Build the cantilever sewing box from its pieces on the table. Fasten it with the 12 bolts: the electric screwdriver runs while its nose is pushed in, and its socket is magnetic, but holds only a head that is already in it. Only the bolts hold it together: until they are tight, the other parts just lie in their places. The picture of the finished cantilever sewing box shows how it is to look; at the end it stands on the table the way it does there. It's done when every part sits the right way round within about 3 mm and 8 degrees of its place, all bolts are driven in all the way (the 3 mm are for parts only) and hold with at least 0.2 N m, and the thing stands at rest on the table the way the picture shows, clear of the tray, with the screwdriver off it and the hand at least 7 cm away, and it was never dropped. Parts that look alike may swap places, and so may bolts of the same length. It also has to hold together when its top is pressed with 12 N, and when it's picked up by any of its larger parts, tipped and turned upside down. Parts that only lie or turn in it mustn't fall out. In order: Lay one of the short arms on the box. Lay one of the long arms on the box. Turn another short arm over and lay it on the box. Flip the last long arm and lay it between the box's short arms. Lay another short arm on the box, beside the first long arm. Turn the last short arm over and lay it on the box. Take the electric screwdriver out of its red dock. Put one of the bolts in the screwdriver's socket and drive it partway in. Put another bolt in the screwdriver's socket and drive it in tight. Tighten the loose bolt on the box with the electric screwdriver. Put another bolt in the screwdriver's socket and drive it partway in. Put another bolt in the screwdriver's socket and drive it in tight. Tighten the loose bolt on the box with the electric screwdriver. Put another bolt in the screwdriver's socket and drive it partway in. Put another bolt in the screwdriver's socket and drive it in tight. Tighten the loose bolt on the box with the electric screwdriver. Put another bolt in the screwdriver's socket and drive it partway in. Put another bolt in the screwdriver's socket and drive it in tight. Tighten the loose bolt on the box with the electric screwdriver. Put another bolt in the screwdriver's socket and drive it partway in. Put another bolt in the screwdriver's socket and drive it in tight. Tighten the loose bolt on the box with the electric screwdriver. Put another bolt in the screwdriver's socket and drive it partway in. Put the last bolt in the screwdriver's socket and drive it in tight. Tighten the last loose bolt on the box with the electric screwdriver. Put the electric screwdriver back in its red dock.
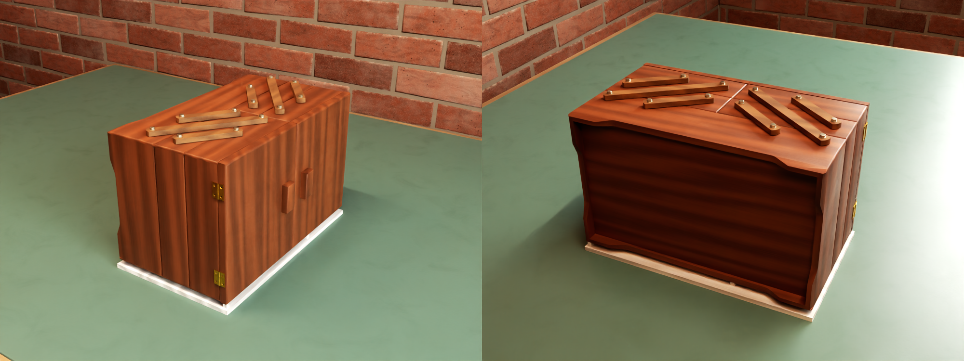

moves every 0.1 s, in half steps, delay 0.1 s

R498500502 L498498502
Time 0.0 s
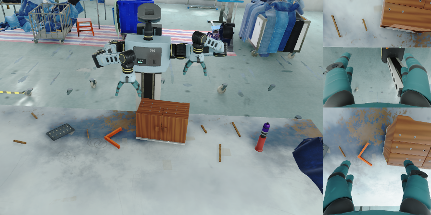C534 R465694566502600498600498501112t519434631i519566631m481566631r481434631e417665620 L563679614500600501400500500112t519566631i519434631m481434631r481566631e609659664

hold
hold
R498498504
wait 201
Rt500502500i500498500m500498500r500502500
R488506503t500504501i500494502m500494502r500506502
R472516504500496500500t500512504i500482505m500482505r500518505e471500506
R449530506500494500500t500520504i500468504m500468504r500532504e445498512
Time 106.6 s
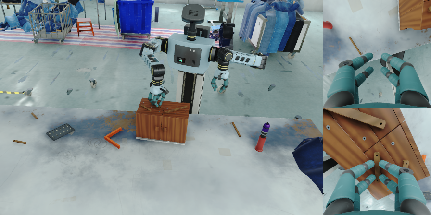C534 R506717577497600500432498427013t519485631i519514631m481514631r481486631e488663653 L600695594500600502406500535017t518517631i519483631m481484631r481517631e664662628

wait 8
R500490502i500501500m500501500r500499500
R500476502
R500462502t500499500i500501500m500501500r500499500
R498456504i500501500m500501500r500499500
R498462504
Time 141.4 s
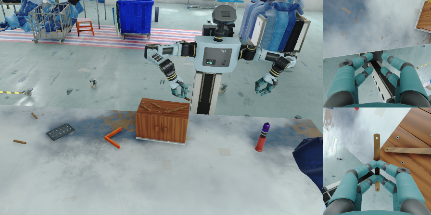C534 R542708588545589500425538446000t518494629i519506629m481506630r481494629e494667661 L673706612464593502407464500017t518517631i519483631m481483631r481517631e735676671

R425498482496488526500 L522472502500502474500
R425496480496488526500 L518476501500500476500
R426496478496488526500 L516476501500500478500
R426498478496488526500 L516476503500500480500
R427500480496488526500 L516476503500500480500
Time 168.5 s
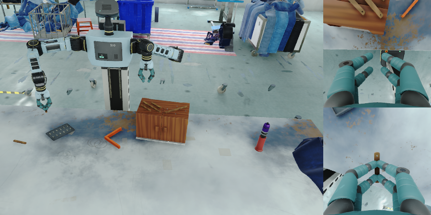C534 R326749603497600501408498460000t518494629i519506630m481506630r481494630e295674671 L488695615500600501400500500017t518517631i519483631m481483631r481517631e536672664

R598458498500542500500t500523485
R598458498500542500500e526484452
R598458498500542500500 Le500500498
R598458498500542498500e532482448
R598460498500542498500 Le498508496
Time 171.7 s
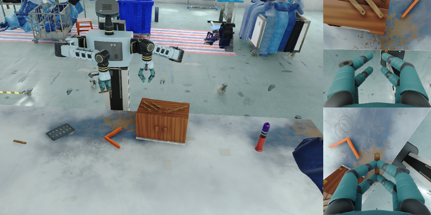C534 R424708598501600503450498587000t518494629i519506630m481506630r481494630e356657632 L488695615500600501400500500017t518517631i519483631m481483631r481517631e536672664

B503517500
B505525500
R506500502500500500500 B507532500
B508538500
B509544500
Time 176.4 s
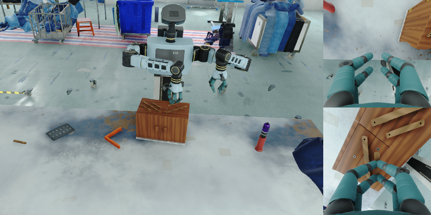C534 R531712574501600503450498587000t518494629i519506630m481506630r481494630e462659608 L596695591500600501400500500017t518517631i519483631m481483631r481517631e644672641

R486528501
R492522501
R496514502
hold
hold
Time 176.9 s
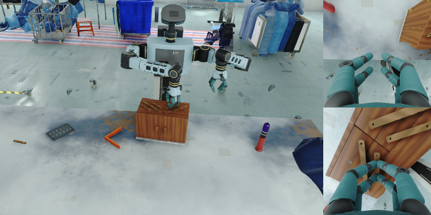C534 R529716574501600503449498586000t518494629i519506630m481506630r481494630e461661608 L596695591500600501400500500017t518517631i519483631m481483631r481517631e644672641

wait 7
R498500504
hold
R498502502
R498502502
hold
Rt500522486i500467474m500465473r500535473
Rt500512493i500479486m500478485r500522485
Rt500498499i500499497m500498497r500502497
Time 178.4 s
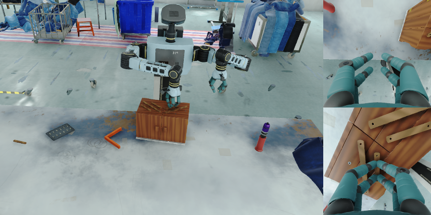C534 R529717574501600503449498586000t518494629i519506630m481506630r481494630e461661608 L596695592500600501400500500017t518517631i519483631m481483631r481517631e644672641

Rt500491502i500509501m500509501r500491501
Rt500491502i500510502m500510501r500491501
Rm500508502
hold
hold
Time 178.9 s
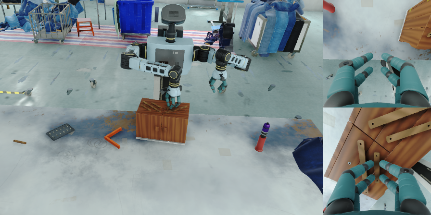C534 R529717574501600503449498586013t518485631i519515631m481515631r481486631e461661608 L596695591500600501400500500017t518517631i519483631m481483631r481517631e644672641

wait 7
Rm500501500r500499500
R498488502
R498472502t500499500i500501500m500502500r500499500
R498460502m500501500
R498456502
R498466502
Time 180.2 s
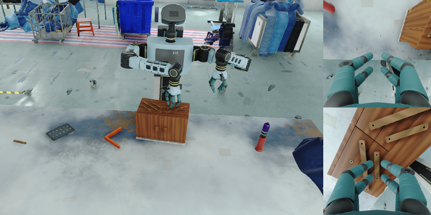C534 R529712573501600503449498586016t518484631i519516631m481516631r481484631e461659608 L596695591500600501400500500017t518517631i519483631m481483631r481517631e644672641

R498480502
hold
hold
hold
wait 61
L498490502
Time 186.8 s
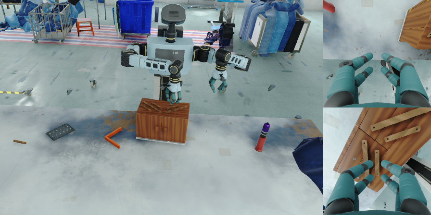C534 R529709573501600503449498586016t518484631i519516631m481516631r481484631e461658608 L596695591500600501400500500017t518517631i519483631m481483631r481517631e644672641

L498476502e496484496
Re500500500 L498460502e496466496
L498448500e496452498
L500446502e496454500
L500452502e496460500
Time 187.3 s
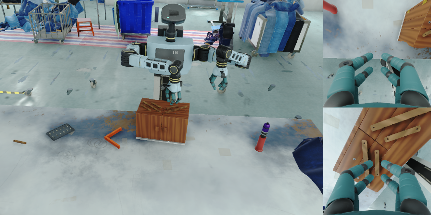C534 R529709573501600503449498586016t518484631i519516631m481516631r481484631e461658608 L596688591500600501400500500017t518517631i519483631m481483631r481517631e644666640

L500466504
hold
hold
hold
hold
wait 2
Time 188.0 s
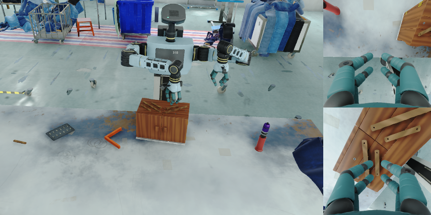C534 R529709573501600503449498586016t518484631i519516631m481516631r481484631e461657608 L597684591500600501400500500017t518517631i519483631m481483631r481517631e643662640

hold
B500497500
B500490500
B500482500
B500474500
B500467500
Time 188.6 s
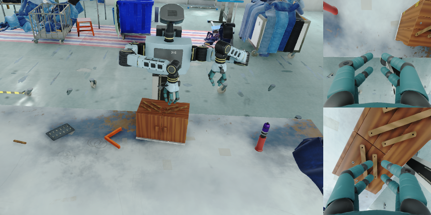C534 R523709573500600503449497586016t518484631i519516631m481516631r481484631e454657608 L590684591500600501400500500017t518517631i519483631m481483631r481517631e636662640

B500460500
B500454500
B500448500
L496498502 B500443500
B500439500
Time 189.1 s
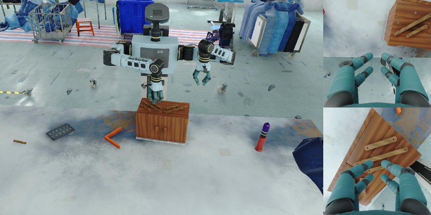C534 R497709574501600503449497586016t518484631i519516631m481516631r481484631e428657609 L564684592500600501400500500017t518517631i519483631m481483631r481517631e610662641

B500435500
B500432500
B500429500
B500428500
B500428500
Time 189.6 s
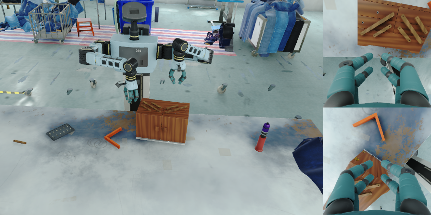C534 R459709574501600503449498586016t518484631i519516631m481516631r481484631e391657609 L527684592500600501400500500017t518517631i519483631m481483631r481517631e573662641

B500429500
B500430500
B500432500
B500435500
B500439499
